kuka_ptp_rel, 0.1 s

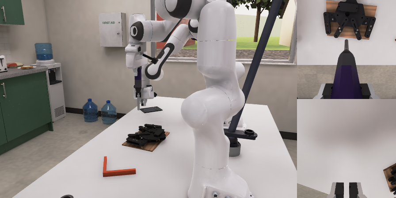R joints -51 30 50 132 -13 35 -49, 564 -324 95, -10 27 -96, -81 54 23, 7. L joints 27 2 16 112 -2 65 44, 478 -28 358, 2 0 -100, 0 100 0, 34. Camera 17 1080 545, 33 -91 -26, -94 -34 -1

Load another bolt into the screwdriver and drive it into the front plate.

R: PTP_REL {A1 -2.23, A2 0.39, A3 0.63, A4 -0.32, A5 -3.48, A6 0.71, A7 -5.48}
R: GRIP(9.3)
L: PTP_REL {A1 0.34, A2 1.38, A3 0.24, A4 -1.72, A5 -0.44, A6 0.40, A7 0.71}
L: GRIP(23.9)
